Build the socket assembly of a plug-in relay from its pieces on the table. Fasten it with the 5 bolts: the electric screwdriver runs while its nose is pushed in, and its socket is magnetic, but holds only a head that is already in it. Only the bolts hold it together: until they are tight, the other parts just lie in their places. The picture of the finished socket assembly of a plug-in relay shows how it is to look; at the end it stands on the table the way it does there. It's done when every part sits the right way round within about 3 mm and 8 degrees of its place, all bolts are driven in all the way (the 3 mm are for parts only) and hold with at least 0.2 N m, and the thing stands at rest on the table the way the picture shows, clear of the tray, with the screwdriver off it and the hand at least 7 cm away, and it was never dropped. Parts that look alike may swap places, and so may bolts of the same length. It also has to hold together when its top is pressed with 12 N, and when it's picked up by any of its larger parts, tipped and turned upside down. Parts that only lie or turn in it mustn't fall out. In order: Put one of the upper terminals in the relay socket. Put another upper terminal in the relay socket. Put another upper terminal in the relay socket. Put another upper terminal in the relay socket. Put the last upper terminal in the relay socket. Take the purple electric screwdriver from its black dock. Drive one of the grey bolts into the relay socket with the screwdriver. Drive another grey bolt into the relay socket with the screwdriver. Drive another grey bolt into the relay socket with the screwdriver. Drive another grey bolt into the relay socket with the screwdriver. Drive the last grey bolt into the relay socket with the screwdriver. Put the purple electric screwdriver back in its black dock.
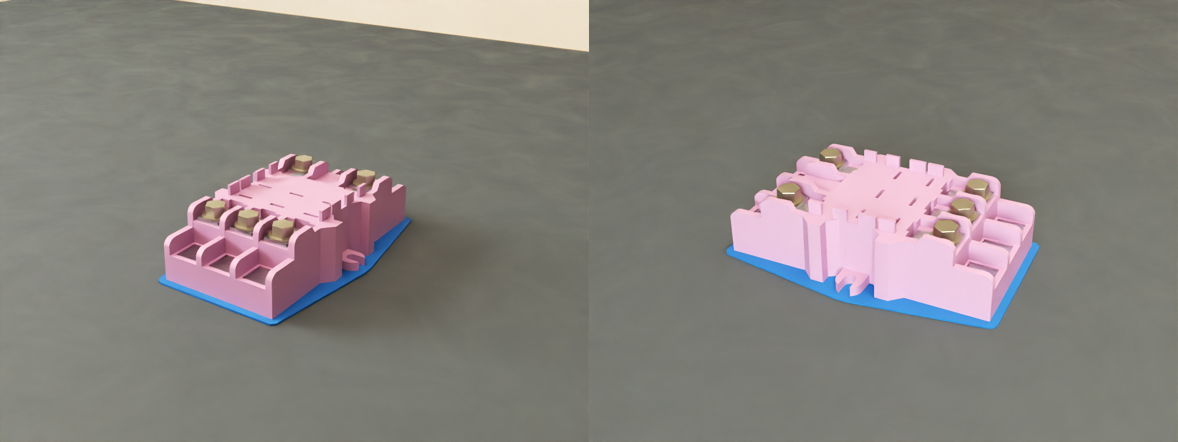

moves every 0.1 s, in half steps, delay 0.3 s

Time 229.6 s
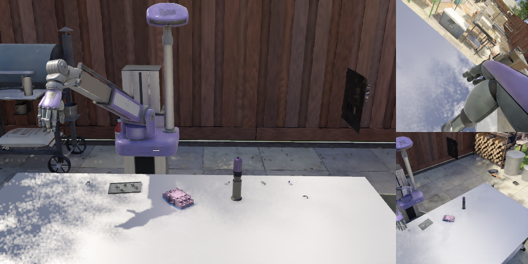C521 R362633611500600500498500400093t515490622i521603619m504605623r487605619l472601598e367596659

R500498502
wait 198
R500494502
R500486502
R500476502
R500468502
R500458502
R500448502e500446502
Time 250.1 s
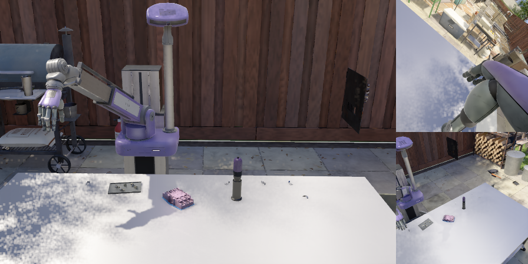C521 R362631611500600500498500400093t515490622i521603619m504605623r487605619l472601598e367595659

R500440502e502438502
R500436502e501430504
R500432502e501426504
R500428502e501422504
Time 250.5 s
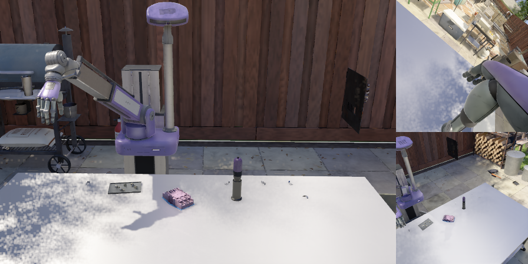C521 R362622611500600500498500400093t515490622i521603619m504605623r487605619l472601598e367588659

R500422502e501416504
R500420500e501412504
R498418500e501410504
R498418502e501408506
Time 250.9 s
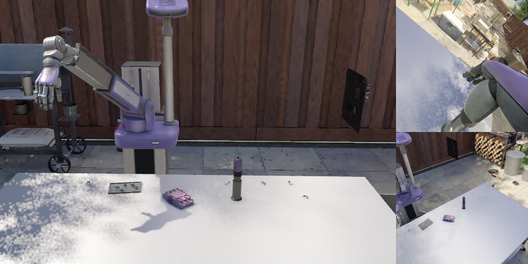C521 R362608611500600500498500400093t515490622i521603619m504605623r487605619l472601598e367574659

R500422502e503412509
R500424502e503412509
R500428500e503416509
R500434502e503420509
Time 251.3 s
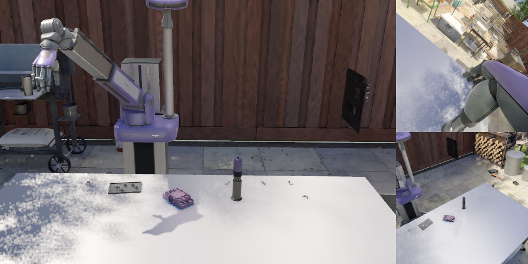C521 R362591611500600500498500400093t515490622i521603619m504605623r487605619l472601598e366558658

R500440502e502426511
R500448502e502434511
R498456500e503442509
R498466500e502450511
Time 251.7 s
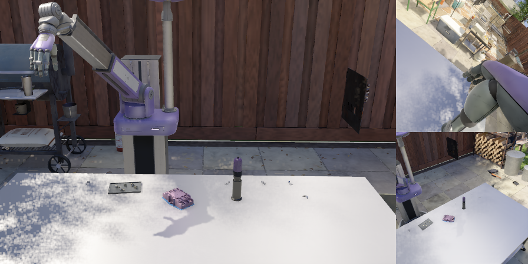C521 R362577611500600500498500400093t515490622i521603619m504605623r487605619l472601598e366544658

R500474502e502460511
R500484502e504470511
Re503480509
Re503486509
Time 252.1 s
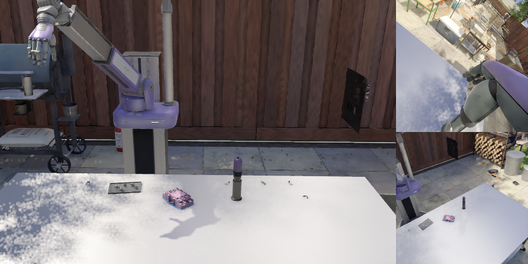C521 R362569611500600500498500400093t515490622i521603619m504605623r487605619l472601598e366534658

Re503490509
Re503490507
Re503488507
Re503488507
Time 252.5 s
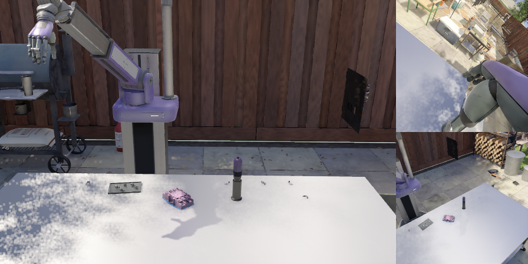C521 R362568611500600500498500400093t515490622i521603619m504605623r487605619l472601598e366532658

Re503488507
Re503488507
Re503488507
hold
Ri498500500m500487501r500495501l500499500
Ri496500500m500463495r500474502l501486506
Ri495500500m501441477r501442488l504458504
Rm502448467r503437465l508440486
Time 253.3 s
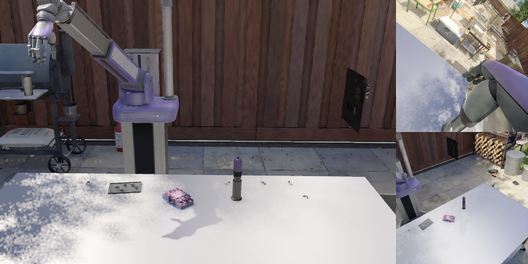C521 R362568611500600500498500400093t515490622i521603619m504605623r487605619l472601598e366532658

Rm502469470r504456462l508448469
Rr503482470l506472471
Rm501497493l503493484
Rm500499497l502499496
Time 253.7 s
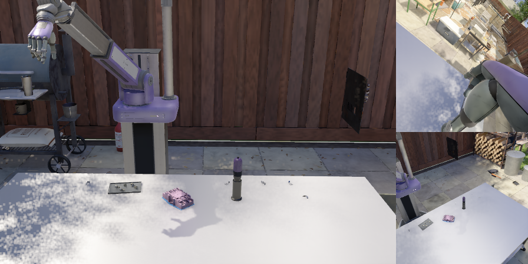C521 R362568611500600500498500400071t515490622i517603619m505548605r488549609l475561603e366532658

Rr500499498l501499497
Rr500500498l501499498
Rr500500498l501499498
Rl501500498
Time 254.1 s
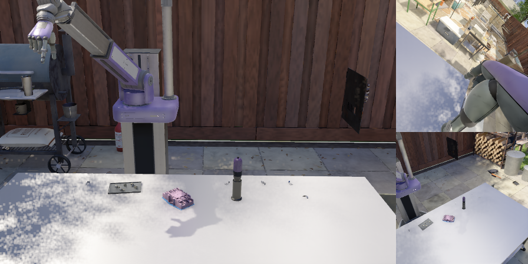C521 R362568611500600500498500400065t515490622i516603619m506537587r491531580l481533573e366532658

hold
hold
hold
hold
Rl501500500
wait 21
B501504500
B503515500
B506529500
B509543500
B511553500
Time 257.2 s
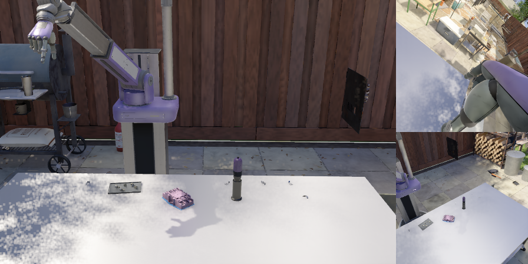C521 R363568611500600500498500400065t515490622i516603619m506537587r491532578l482532571e367532658

B512560500
B513561501
B512559501
B511553500
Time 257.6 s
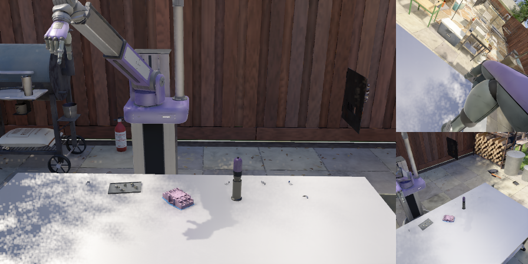C521 R381568607500600500498500400065t515490622i516603619m506537587r491532578l482532571e383532654

B509544500
B506530500
B503516500
hold
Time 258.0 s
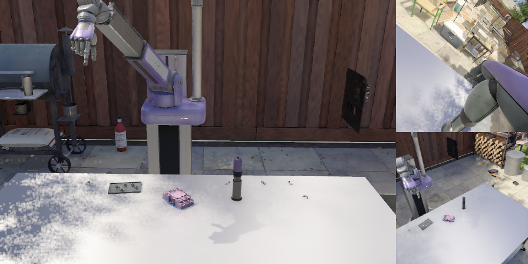C521 R405568601500600500498500400065t515490622i516603619m506537587r491532578l482532571e406532649

hold
hold
hold
hold
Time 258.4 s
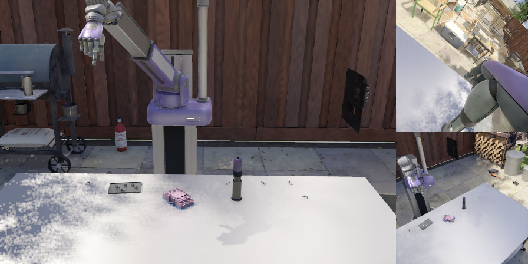C521 R410568600500600500498500400065t515490622i516603619m506537587r491532578l482532571e414532647

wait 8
R502500502t500502500i500499500
R511508508500494500500t500505500i499496501
R522522514500488500500t500509500i499493502
R541544525500480500500t500510500i500491503
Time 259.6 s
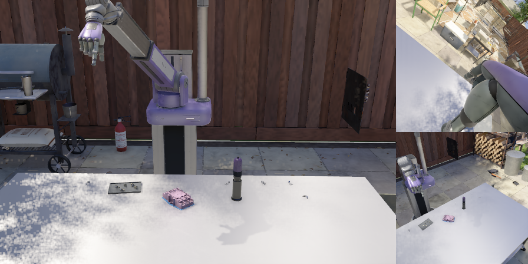C521 R410568600500600500498500400065t515490622i516603619m506537587r491532578l482532571e414532647

R555562533500472500500t500511500i500493502
R564574541500466500500t500511500i500493502
R568580545502462500500t500511500i500492501
R570582546502462498500t500509500i500490501
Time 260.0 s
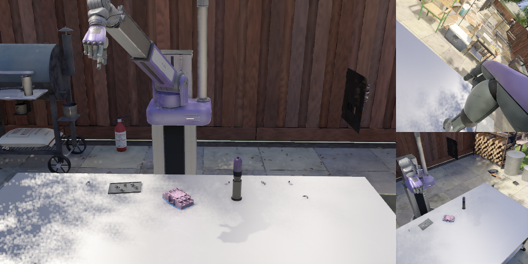C521 R415572602500600500505500400053t515499622i515596621m506537587r491532578l482532571e417537649

R572576546502462498500t500506500i500490501
R568574545502462500500t500505500i500491501
R565574547502462500500t500504500i500490500
R564572543500462498500t500504500i500490500
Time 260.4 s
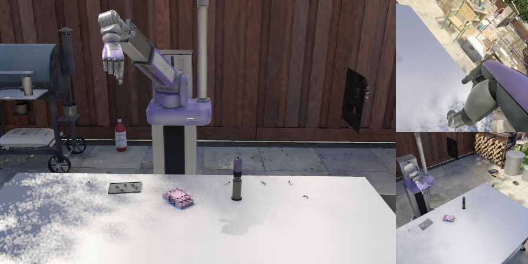C521 R428588611499600500530500405035t515511622i515586622m506536587r491532578l482532571e424551656

R569572539500462498500t500506500
R571574538498464500500t500507500i500494500
R575576538496466501500t500507500i500493500
R576574543490470500500t500507500
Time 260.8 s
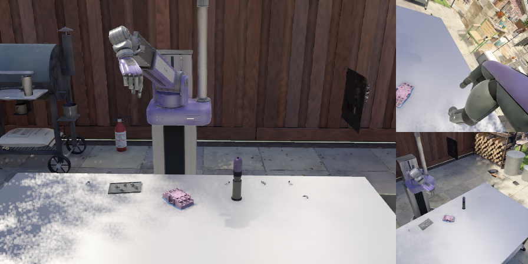C521 R442604620499600500554501416023t515517622i516574623m506536587r491532578l482532571e431565662

R574572542486472500500t500504500
R572574534484472501500t500505500
R566576521486472502500t500502499i500498500
R564576504489472502500t501506498i501493499m500499498r500499498l501500499
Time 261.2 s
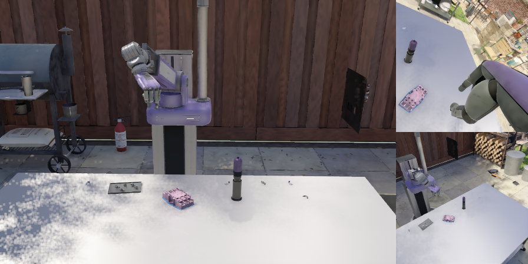C521 R457619627498600496572499431011t515525622i516566623m506536587r491532578l482532571e440579668

R563578496491470503500t501510497i502489498m500498496r500499496l502499496
R568576495493468505500t500501500i500502500m500500501r499500500l500500501
R571574499495468505500t499498501i499506501m500501502r500500501l500501502
R576574508497466504500l500501502
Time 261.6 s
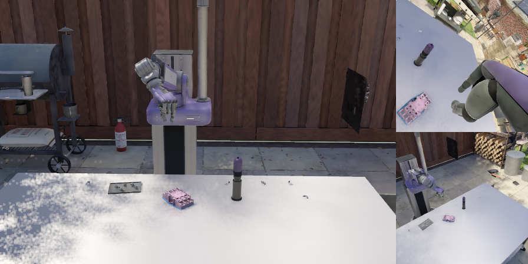C521 R471635631498599486585494447004t515530621i516562622m506536586r491531578l482532570e450594673

R578576519499464504500l501501501
R579576535501462504500
R582576547503462507500
R581574553507460507500
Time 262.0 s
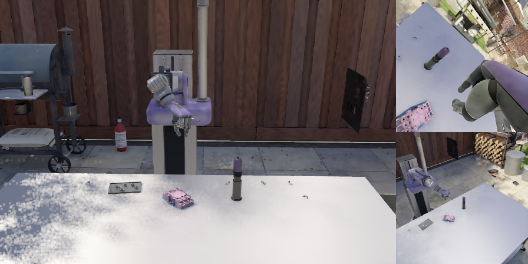C521 R486651631498598482595496468003t515532621i516564622m506536587r491531578l481532570e460607670

R582572558509458506500
R578574567511456506500
R574576579513454506500
R566578592515452505500
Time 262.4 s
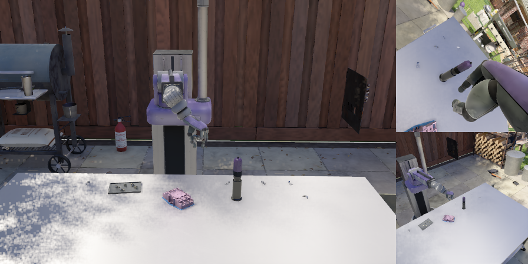C521 R503667639498599484600501494004t515531622i516564623m506536587r492531578l482532570e473618670

R561576597515452505500
R558576592514452504500
R558574578510456504500
R552568557506464501500
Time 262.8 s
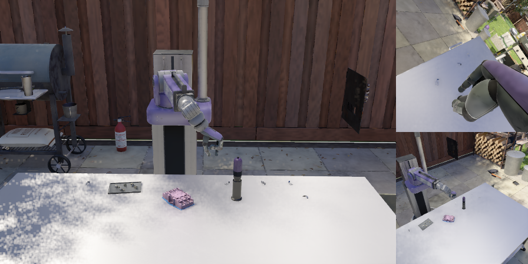C521 R518682654497600491596505526004t515531622i516564623m506536587r492531578l482532570e487630672

R543560537504474501500
R527542521502484498500
R515526510500492498500
R503510505500496498500
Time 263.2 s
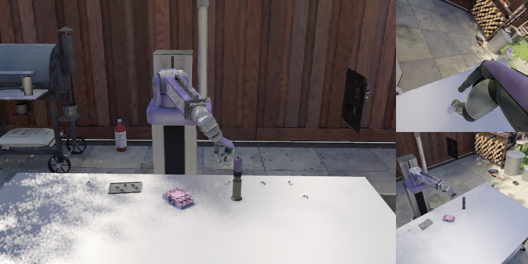C521 R530698671496600496584506554004t515531622i516564623m506536587r492531578l482532570e501642677

hold
hold
hold
hold
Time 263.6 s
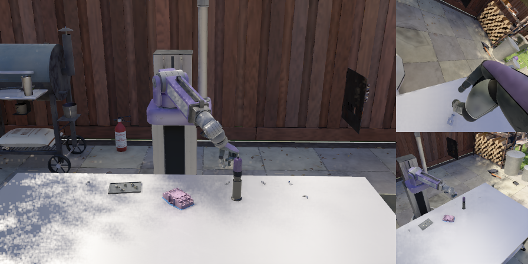C521 R534704673496600497579505561004t515531622i516564623m506536587r492531578l482532570e505647677

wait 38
R498500498
R500504486
R501510470500498500500
R502516450500496500500
R502520436500496500500
R501518443500496500500
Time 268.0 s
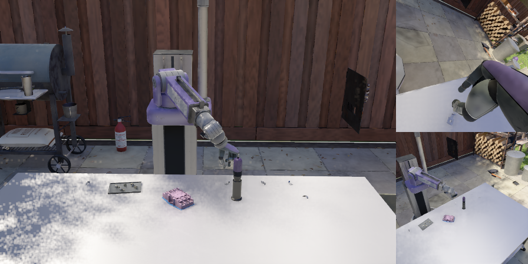C521 R534705672497600497579505561004t515531622i516564623m506536587r492531578l482532570e505648676

R500512462
R499504484
R499500494
R498498502498500500500
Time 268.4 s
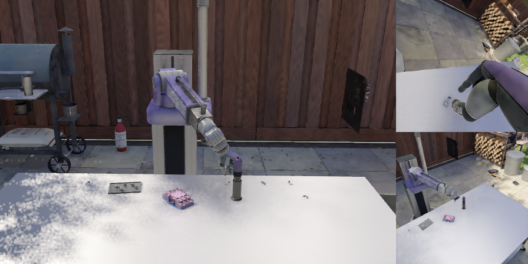C521 R535709661496600498578504563004t515531622i516564623m506536587r492531578l482532570e507652664

R500498502
hold
hold
hold
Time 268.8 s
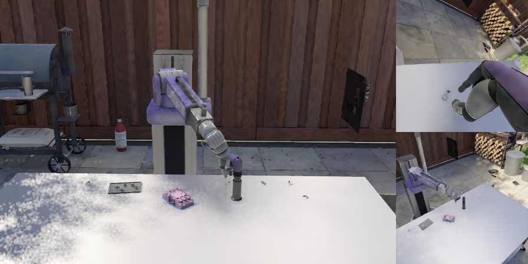C521 R535710659496600497577505563004t515531622i516564623m506536587r492531578l482532570e508652662

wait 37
R495506503
R493518507
R491528509500498500500
R491532509
R493528507
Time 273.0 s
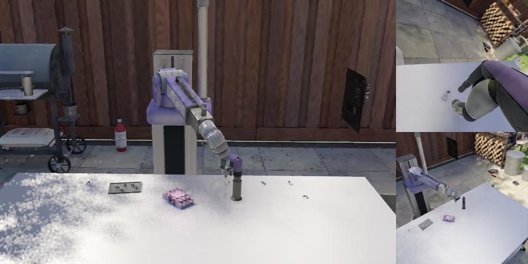C521 R535710659496600497577505563004t515531622i516564623m506536587r492531578l482532570e508653663

R495518505
R497510504
R500506502
R500506502
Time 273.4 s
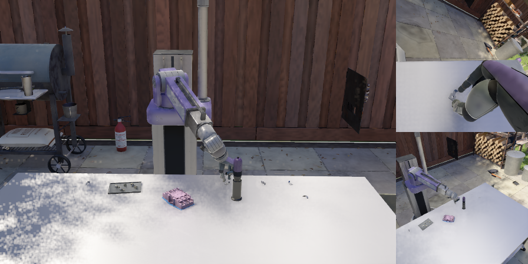C521 R533716661496600497577505564004t515531622i516564623m506536587r492531578l482532570e507658664

R500506502
R502504502
R503504505
R503504507
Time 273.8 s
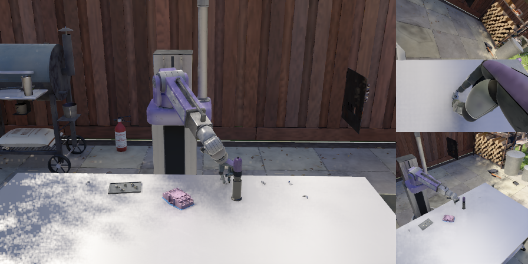C521 R533718661496600497577505564004t515531622i516564623m506536587r492531578l482532570e507660664

R505504507
R505502507
R505502507
R503502507
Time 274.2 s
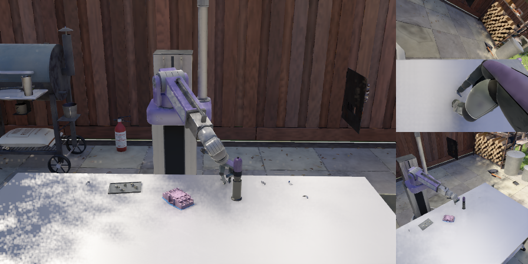C521 R534719662496600497577505564004t515531622i516564623m506536587r492531578l482532570e507660665

R505502505
R504498503
R504494503
R502492502
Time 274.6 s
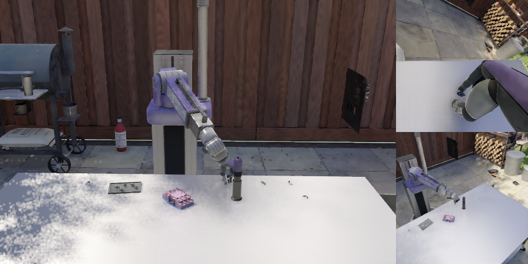C521 R535720663496600497577505564004t515531622i516564623m506536587r492531578l482532570e508661666

R501492504
R499492504t500503500i500497499
hold
R500496502t501507498i501493499m500498496r500499496l501499497
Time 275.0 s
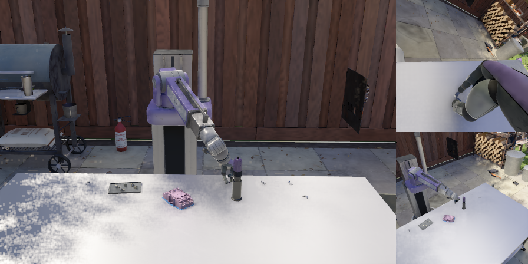C521 R537720663496600497577505564004t515531622i516564623m506536587r492531578l482532570e509661666

Rl501499496
R501498504m500498496r500499496
Rt500505499i501496499m500498496r500499496l502499496
R501498504i501496499m501498496r500499496l501500496
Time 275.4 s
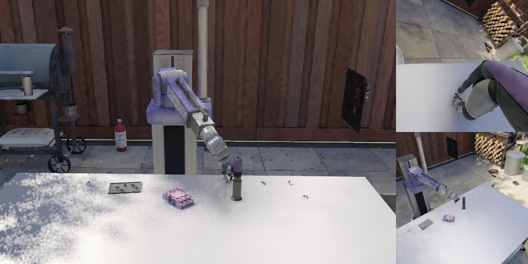C521 R537719664496600497577505564000t515534621i516560622m506536586r492531578l482532570e509660666

R502498502t500505500i501496499m501499496r500499496l501500496
R502496502i500496499m500499496r500499496l501500497
Rt500505499i500496499m500499496r500499496l501500497
R500498502t500507498i501495498m500499496r500499496
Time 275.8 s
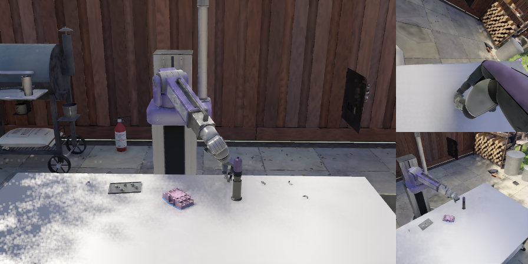C521 R537719664496600497577505564000t516540620i517555621m506533581r492530573l483531564e510660667

Rt500508498i501495498m500499496
Rm500500497r500500497
Rm500500497
hold
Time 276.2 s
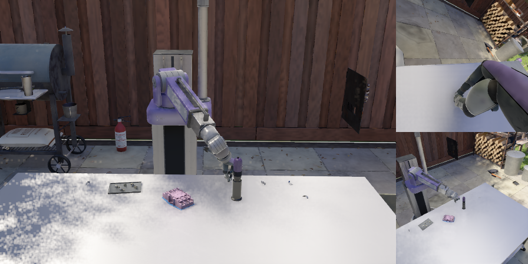C521 R538719665496600497577505564000t516541621i517553620m507533577r492528568l483531560e510660667

Rt501506498r500501498
hold
hold
Rr499501498
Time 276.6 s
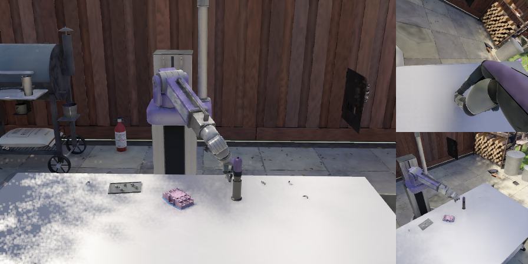C521 R538719665496600497577505564000t515542621i517554620m507533574r492528567l483531559e510660667

R498492500
R498480500
R498472502
R497470504t502507498r500500498
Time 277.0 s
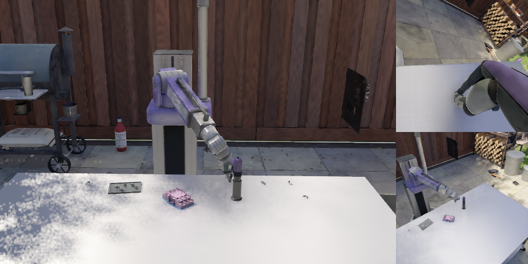C521 R538719665496600497577505564000t515542621i517554620m507533573r492529566l483531559e510660667

R497478504
hold
Rt501507497
hold
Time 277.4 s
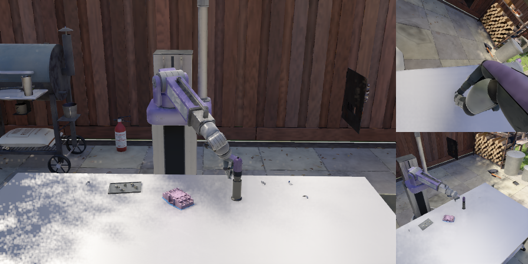C521 R537714665496600497577505564000t516542621i517554620m507533573r492529566l483531559e510656667

hold
Ri500495499
hold
Ri501494498
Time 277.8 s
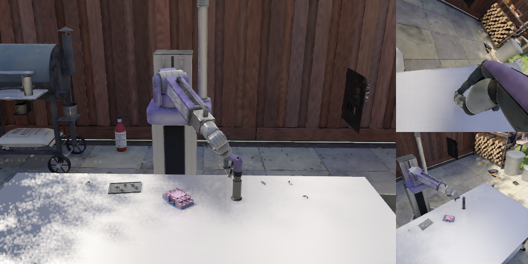C521 R537713665496600497577505564000t516542621i517554620m507533573r492529566l483531559e510655668

hold
hold
hold
Rt500506498i501495499
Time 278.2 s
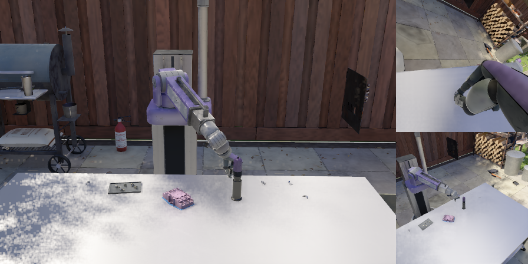C521 R537713665496600497577505564000t516543621i517555621m507533573r492529566l483531559e510655668

hold
Ri501494498
hold
hold
